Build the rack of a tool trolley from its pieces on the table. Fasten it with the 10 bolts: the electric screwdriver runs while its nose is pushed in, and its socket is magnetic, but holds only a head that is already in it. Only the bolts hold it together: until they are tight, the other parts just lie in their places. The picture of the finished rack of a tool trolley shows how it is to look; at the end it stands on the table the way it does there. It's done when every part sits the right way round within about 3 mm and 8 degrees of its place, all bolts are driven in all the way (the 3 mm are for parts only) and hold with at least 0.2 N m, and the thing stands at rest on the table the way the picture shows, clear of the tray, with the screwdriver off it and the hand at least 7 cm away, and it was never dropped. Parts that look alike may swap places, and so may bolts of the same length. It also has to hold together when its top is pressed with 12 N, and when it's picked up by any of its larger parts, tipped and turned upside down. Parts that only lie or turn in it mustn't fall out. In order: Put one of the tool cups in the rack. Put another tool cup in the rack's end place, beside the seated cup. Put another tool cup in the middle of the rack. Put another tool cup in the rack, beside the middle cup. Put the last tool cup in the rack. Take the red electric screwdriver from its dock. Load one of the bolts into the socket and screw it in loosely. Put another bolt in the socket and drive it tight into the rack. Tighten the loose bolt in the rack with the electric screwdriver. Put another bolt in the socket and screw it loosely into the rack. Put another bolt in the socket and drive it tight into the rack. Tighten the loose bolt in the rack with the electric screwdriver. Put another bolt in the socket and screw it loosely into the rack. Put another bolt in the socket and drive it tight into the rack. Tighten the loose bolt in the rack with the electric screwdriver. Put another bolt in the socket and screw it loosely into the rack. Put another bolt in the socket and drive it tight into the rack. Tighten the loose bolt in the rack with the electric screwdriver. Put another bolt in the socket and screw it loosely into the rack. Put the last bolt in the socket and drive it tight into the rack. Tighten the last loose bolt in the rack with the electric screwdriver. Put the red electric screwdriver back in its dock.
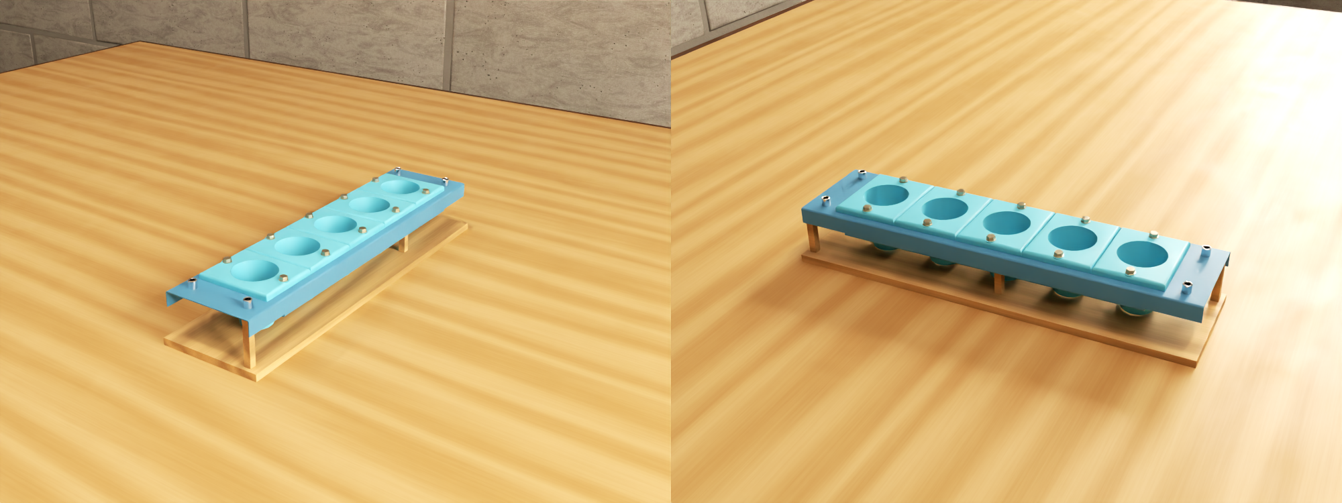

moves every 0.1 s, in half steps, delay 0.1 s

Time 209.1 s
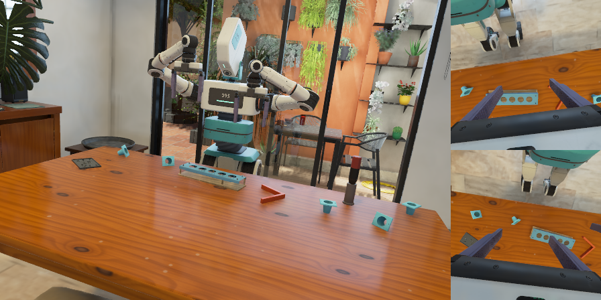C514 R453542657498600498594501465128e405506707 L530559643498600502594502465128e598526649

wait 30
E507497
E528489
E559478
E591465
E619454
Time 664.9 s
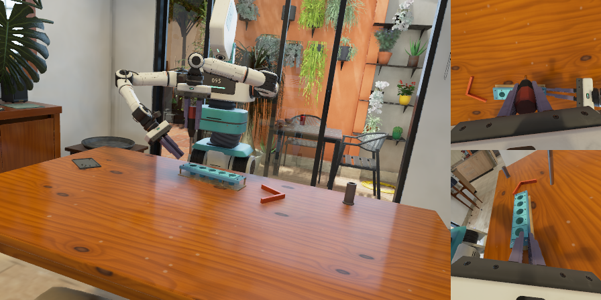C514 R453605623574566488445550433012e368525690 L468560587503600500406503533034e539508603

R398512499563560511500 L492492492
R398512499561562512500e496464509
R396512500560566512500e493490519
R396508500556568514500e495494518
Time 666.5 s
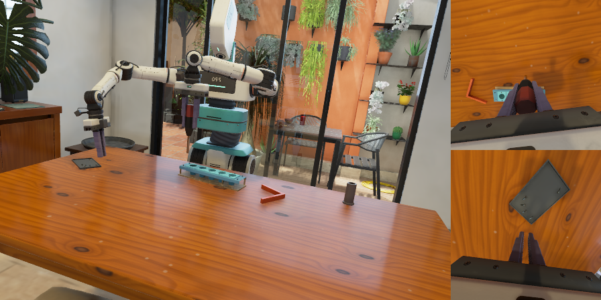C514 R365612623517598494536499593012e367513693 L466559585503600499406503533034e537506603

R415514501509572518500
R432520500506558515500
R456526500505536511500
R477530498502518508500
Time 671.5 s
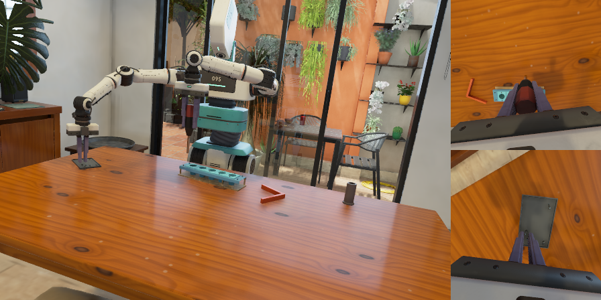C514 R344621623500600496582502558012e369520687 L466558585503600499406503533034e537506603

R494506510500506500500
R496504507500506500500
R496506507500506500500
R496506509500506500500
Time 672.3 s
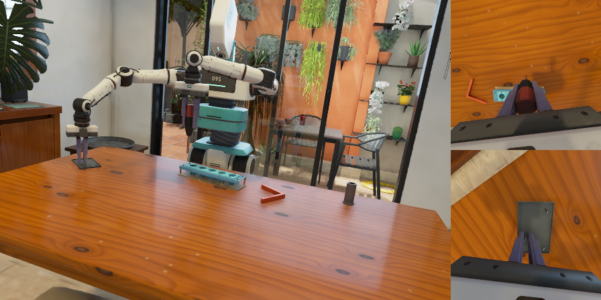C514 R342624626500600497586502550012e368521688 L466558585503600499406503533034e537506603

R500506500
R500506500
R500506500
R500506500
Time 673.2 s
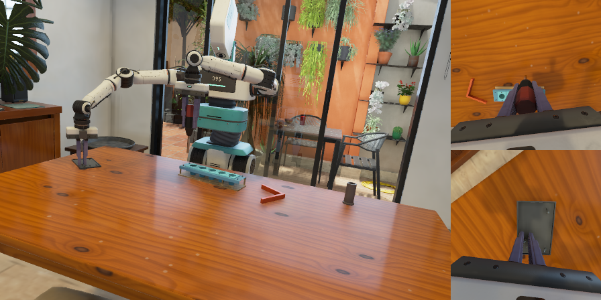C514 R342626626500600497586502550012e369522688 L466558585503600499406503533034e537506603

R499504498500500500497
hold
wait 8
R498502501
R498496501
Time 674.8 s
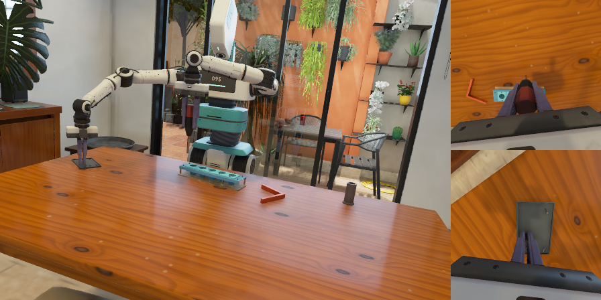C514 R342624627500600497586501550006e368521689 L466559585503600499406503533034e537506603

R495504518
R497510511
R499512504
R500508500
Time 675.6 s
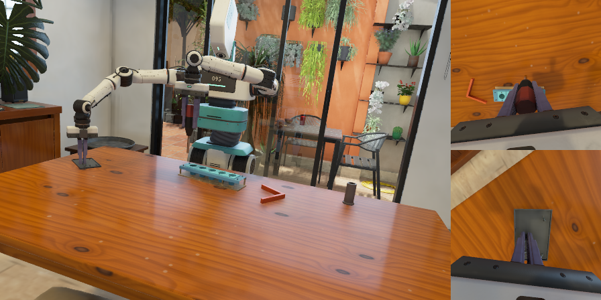C514 R341626631500600497587501550006e367521692 L466558585503600499406503533034e537506603

hold
R500500500
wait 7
R501498498
R503498495
R506498490
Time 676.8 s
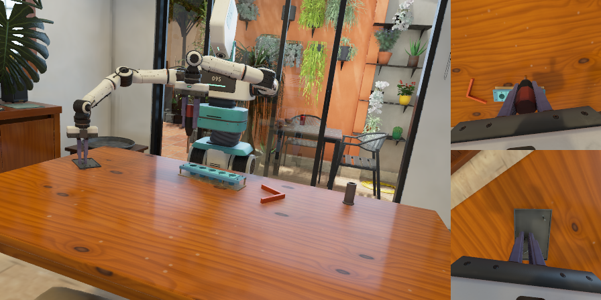C514 R341626631500600497587501550012e367521692 L466558585503600499406503533034e537506603

R507498488
R509500487
R509500487
R507500488
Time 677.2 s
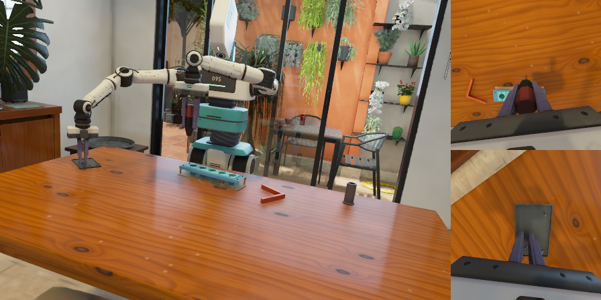C514 R343626628500600497586501550012e368521690 L466558585503600499406503533034e537506603

R504500491
R503502495
R502504499
R500504500
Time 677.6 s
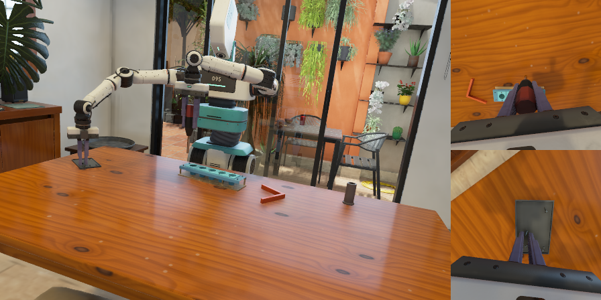C514 R343626626500600497587501550012e369522688 L466558585503600499406503533034e537506603

hold
R500504500500500500488
hold
hold
hold
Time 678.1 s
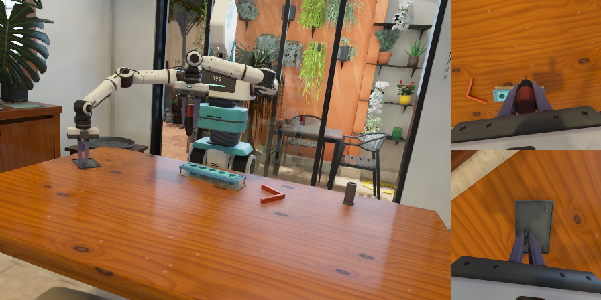C514 R343626626500600497587501550002e369522688 L466558585503600499406503533034e537506603

hold
hold
hold
hold
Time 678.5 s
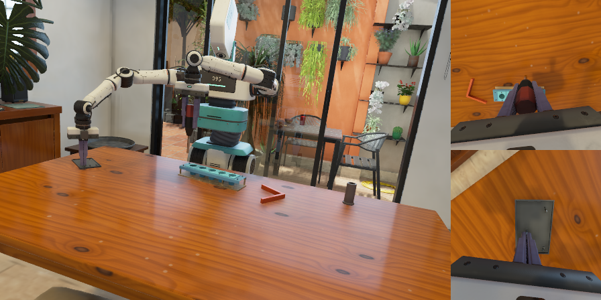C514 R343626626500600497587501550001e369522688 L466558585503600499406503533034e537506603

hold
hold
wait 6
R501500502
R501492502
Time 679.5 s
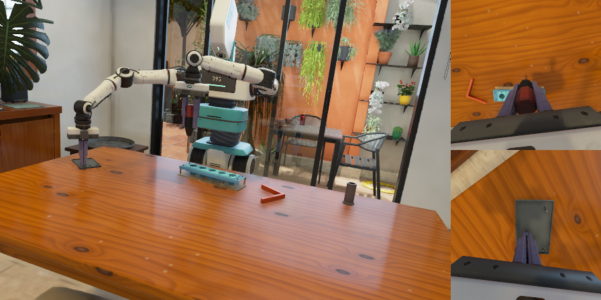C514 R343626626500600497587501550002e369522688 L466558585503600499406503533034e537506603

R502482501500498500500
R506470498498494499500
R519466493496482493500
R537468485492466488500
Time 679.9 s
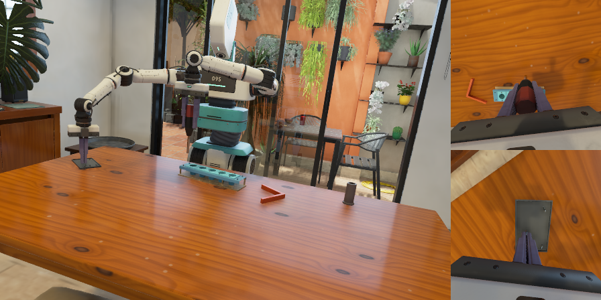C514 R344622626500600496586502552002e368520690 L466558585503600499406503533034e537506603

R555474481487450483500
R570484476482438480500
R580490474475432478500
R588492471471426477500
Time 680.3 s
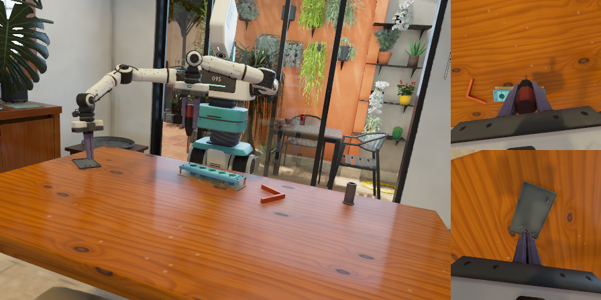C514 R356617623515598490562499579002e366519694 L466558585503600499406503533034e537506603

R588492471466426481500
R584492472462430484500
R582490473460432484500
R584490472454432486500
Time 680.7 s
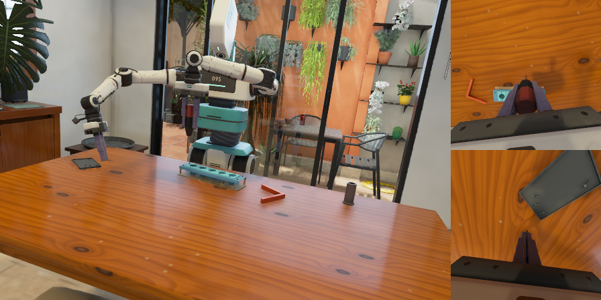C514 R375614618537591480512516598002e365523697 L466558585503600499406503533034e537506603

R586490472451434487500e501524504
R584490474447438490500
R582488475446440492500
R584486474440442494500
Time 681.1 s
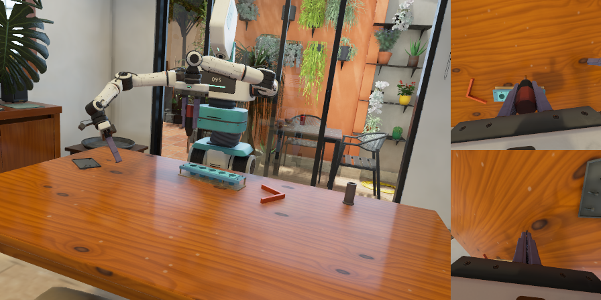C514 R391613613554580474473546585002e366529698 L466559585503600499406503533034e537506603

R586488472436444495500
R586488472432448496500
R584488472429452497500
R580488475429456497500
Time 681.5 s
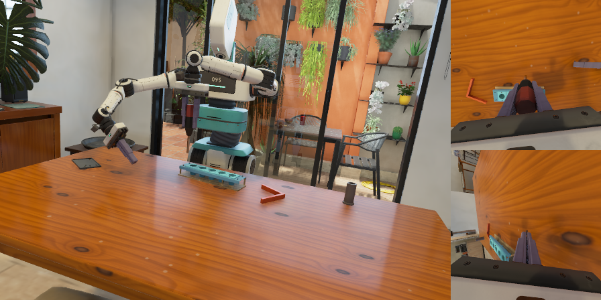C514 R411611606572562468446579530002e368538697 L466558585503600499406503533034e537506603

R578486476429462499500
R582486473425466500500
R582486473422468503500
R578486476422474503500
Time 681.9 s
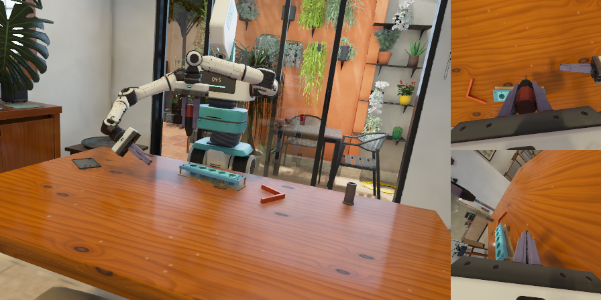C514 R429608599583541463447578468002e373550696 L466558585503600499406503533034e537506603

R577484477422478503500
R578484476418482504500e555556482
R578486476420488504500
R572488476430492503500
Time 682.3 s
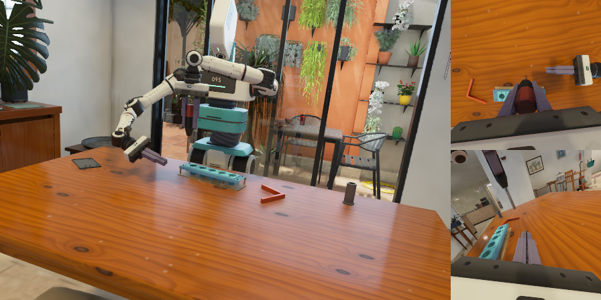C514 R446605592589520460455542421002e383563692 L466558585503600499406503533034e537506603

R564490478445496503500
R559490479462498504500
R550492480478500502500
R539494483
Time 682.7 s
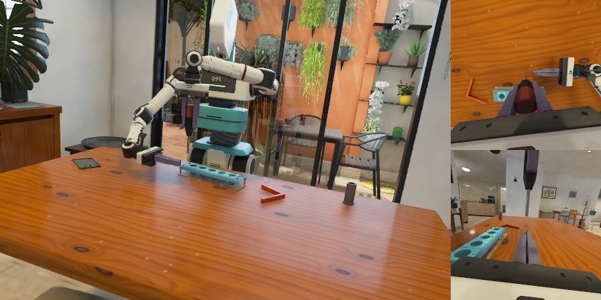C514 R461601586591504458458505409002e396571688 L466559585503600499406503533034e537506603

R528496488498500501500
R518498491
R511498495
hold
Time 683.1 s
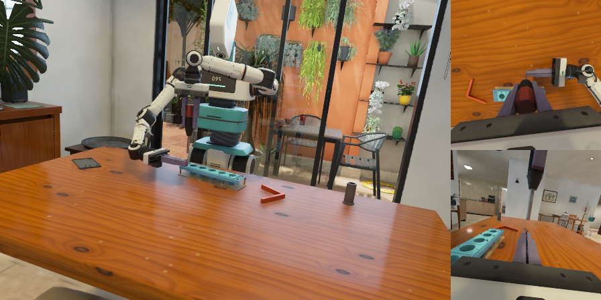C514 R467600583591503458458501409002e399572685 L466558585503600499406503533034e537506603

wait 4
R500500500500500500509
hold
hold
hold
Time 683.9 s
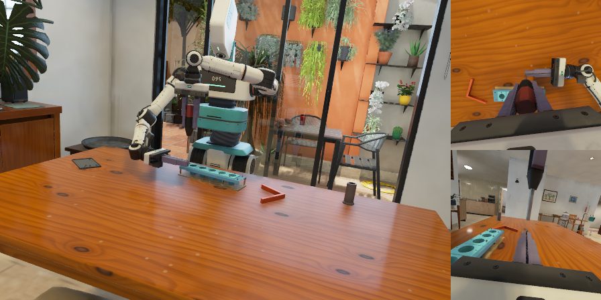C514 R468600583591503458458501409002e400572684 L466558585503600499406503533034e537506603

hold
hold
hold
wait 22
L500504500
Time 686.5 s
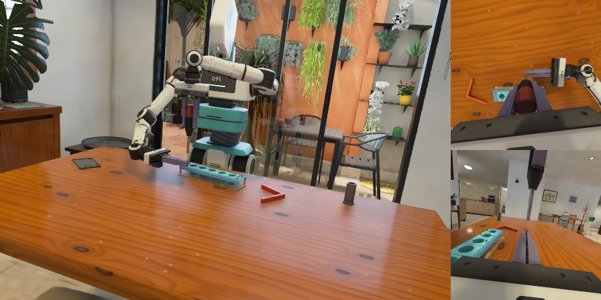C514 R468600583591503458458501409002e400572684 L466558585503600499406503533034e537506603

L498512499
L498518499
L498520499
L498516501
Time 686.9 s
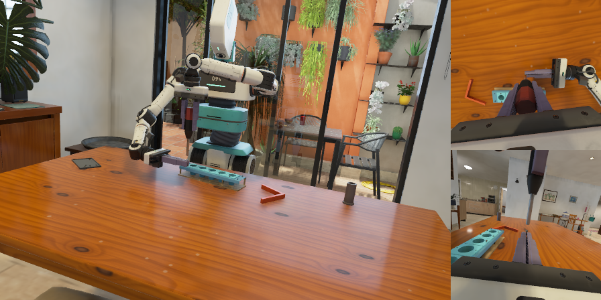C514 R468600583591503458458501409002e400572684 L466562585503600499406503533034e537507603

L500510500
L502506499
L502506499
L500504500
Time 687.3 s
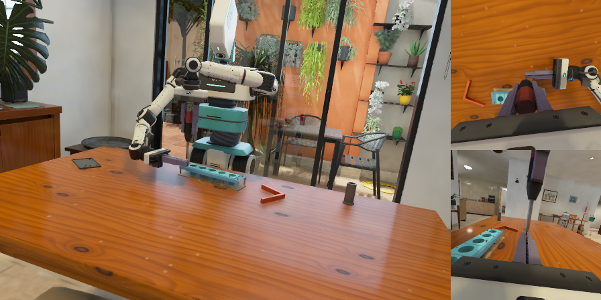C514 R468600583591503458458501409002e400572684 L466565585503600499406503533034e537509603

L500504500
L499506502
L501508502
R500494500499500498509 L500508500
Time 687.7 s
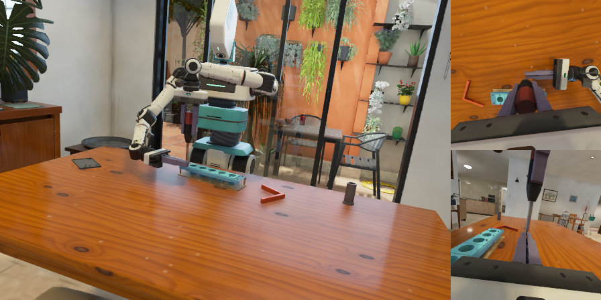C514 R468601583591503458458501409003e400572684 L466566585503600499406503533034e537509603

L500506500
L502502499
R502494499 L504498501
L504496499
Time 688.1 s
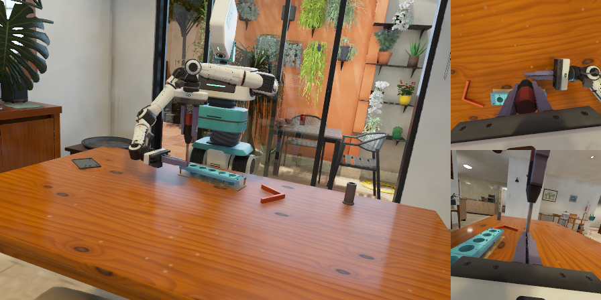C514 R468601583591503458458501409003e399572684 L466566585502600499406503533034e537510603

L504496499
L502500499
L502504499
L500506500
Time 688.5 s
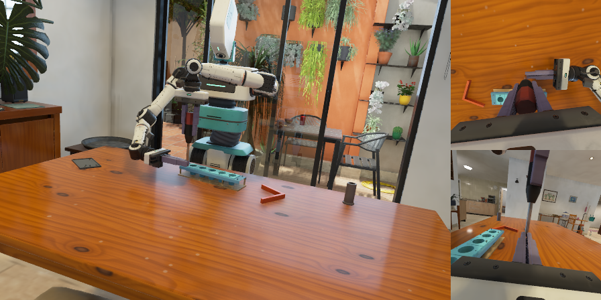C514 R468600583591503458458501409003e400572684 L466566585502600500406502533034e538510602

L500508500
L500510500
L500510500
L500508500
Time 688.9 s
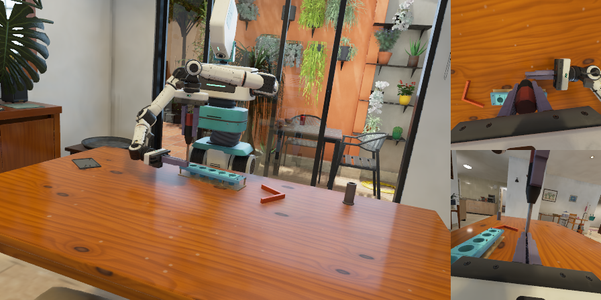C514 R468601583591503458458501409003e400572684 L466567585502600500406502533034e538510602

hold
R500496500498500501500
hold
R501494502
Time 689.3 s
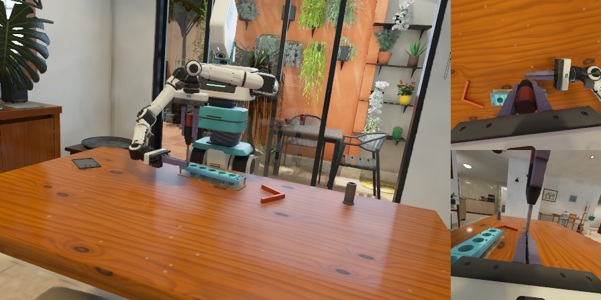C514 R468601583591504458458501409003e399572684 L466568585503600500406502533034e538510602

hold
hold
hold
hold
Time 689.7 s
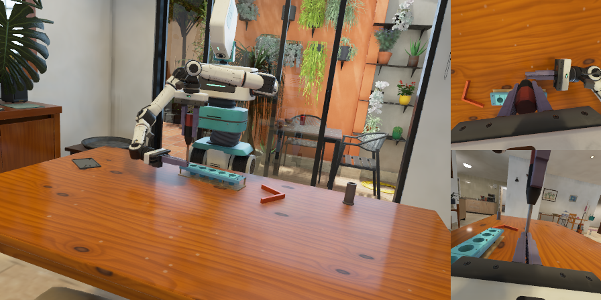C514 R468601583591504458458501409003e399572685 L466568585503600500406502533034e538510602

hold
R500496500
R502496499
hold
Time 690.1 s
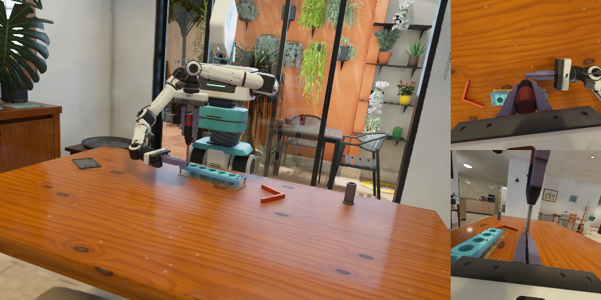C514 R468601583591504458458501409003e399572684 L466568585503600499406503533034e538510602

hold
R500496500499500498514
R500496500499500498513
hold
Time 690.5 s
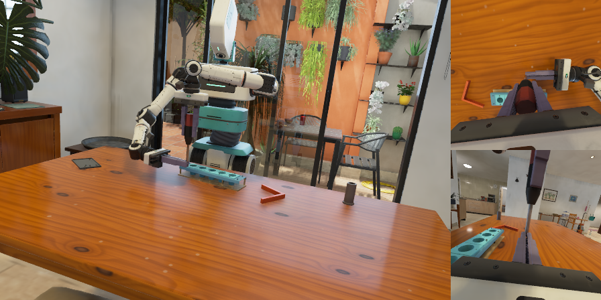C514 R468601583591504458458501409003e399572684 L466568585503600500406503533034e538510602

R501496502
hold
hold
L500496500
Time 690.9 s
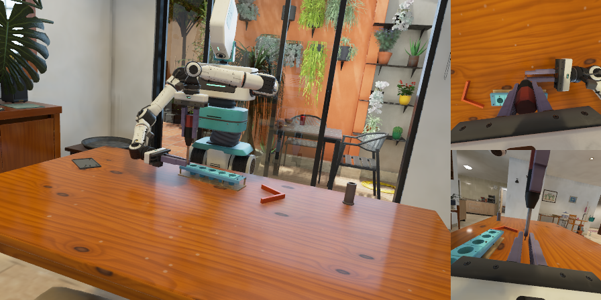C514 R468600582591503458458501409016e399572684 L466569585503600499406503533034e538511602

hold
hold
hold
hold
hold
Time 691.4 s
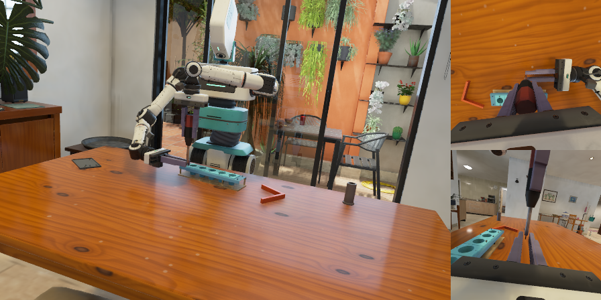C514 R468600583591503458458501409016e400572685 L466569585503600499406503533034e538511602

hold
hold
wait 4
L500490500
L501482502
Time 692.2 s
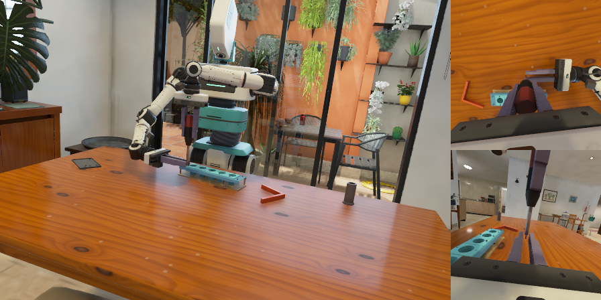C514 R468600583591503458458501409016e400572685 L466568585503600499406503533034e538511602

L501472502
L503466503
L513470515
R501500502 L525482530
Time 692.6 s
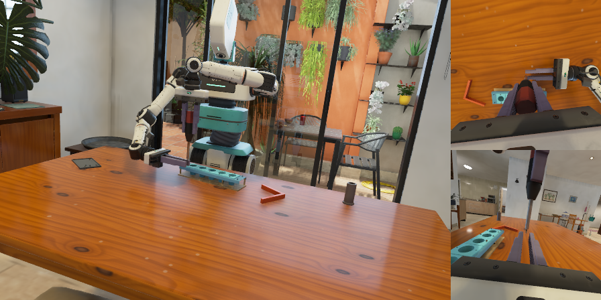C514 R468600583591503458458501409016e400572685 L466563585503600499406503533034e538508603

R504500513502498506500 L538498546
R508502529503494512500 L547508557
R513506548505490517500 L548514561
R518508564509488525500 L548514561
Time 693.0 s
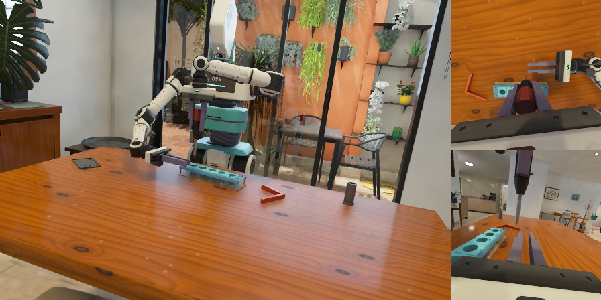C514 R469601586591507460460500408016e397572687 L474563594502600499406503533034e547508601

R521508575510486528500 L551516563
R522506577508484529500e443452520 L553516564
R519506576508484527500 L551516563
R516506572509486526500 L546514560
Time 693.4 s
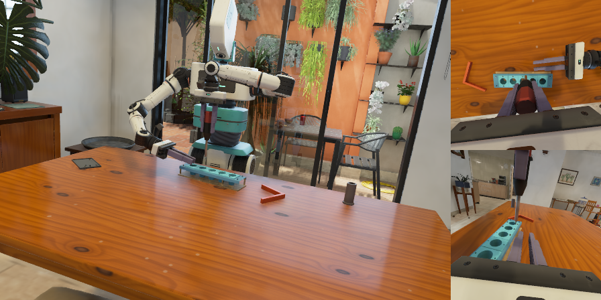C514 R473603601591528470469499405016e385564693 L485566608502600499406503533034e559511601

R516510570509486526500 L542516553
R515510568509486525497 L535520544
R513518553507488519509 L522524527
R507524533505492511500 L510522512
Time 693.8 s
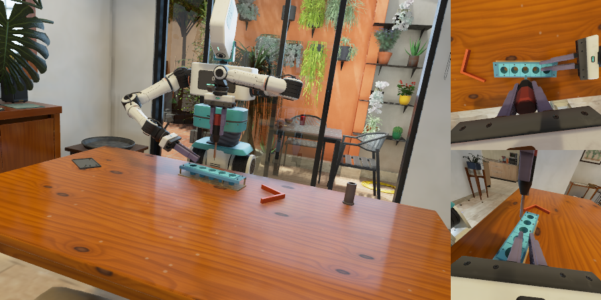C514 R476605617586547481479500402016e377554694 L495570619502600499406503533034e566513602

R504526515 L503518503
R503524503501498502497 L500512500
R500518500 L500506500
R500512500
